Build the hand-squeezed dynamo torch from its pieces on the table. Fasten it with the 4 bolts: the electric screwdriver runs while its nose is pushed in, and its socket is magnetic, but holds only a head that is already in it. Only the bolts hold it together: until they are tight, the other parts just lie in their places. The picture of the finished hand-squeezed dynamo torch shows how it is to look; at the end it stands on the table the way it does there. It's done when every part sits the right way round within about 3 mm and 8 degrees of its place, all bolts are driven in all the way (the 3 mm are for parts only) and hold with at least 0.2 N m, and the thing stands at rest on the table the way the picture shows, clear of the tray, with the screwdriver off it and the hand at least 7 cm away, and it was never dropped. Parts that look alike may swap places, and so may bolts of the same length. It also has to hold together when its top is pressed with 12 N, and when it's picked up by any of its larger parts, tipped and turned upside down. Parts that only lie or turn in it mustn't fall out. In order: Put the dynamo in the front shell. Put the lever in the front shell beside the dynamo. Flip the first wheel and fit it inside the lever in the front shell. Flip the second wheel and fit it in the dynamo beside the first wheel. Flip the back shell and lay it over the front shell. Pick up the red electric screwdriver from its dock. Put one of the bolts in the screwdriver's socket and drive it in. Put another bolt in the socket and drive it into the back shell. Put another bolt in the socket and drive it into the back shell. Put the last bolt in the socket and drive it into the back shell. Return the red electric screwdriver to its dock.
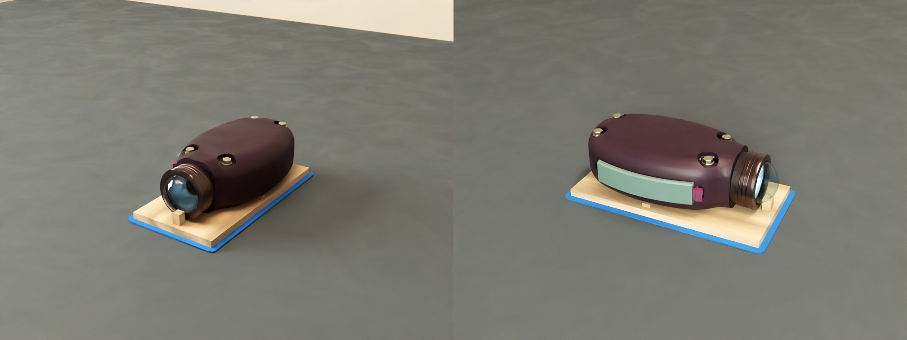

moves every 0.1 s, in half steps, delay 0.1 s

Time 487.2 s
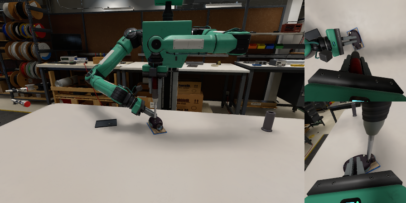C519 R506590444585553500500500400010e405554520 L504556434500600500596500472030e596499444

hold
hold
hold
hold
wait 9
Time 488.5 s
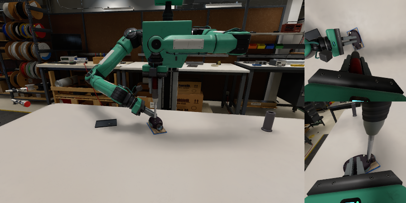C519 R506590444585553500500500400010e405554520 L504556434500600500596500472030e596499444

hold
hold
hold
hold
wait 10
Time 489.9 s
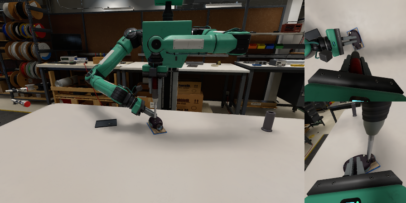C519 R506590444585553500500500400010e405554520 L504556434500600500596500472030e596499444

hold
hold
hold
hold
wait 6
